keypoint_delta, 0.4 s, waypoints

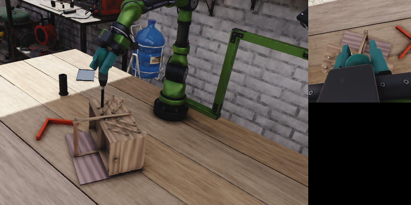R -137 368 850, -38 79 -48, -78 0 63, 37. Camera 708, 6 49 87, 99 -12 0

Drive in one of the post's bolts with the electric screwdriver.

R517500509492500506508500493
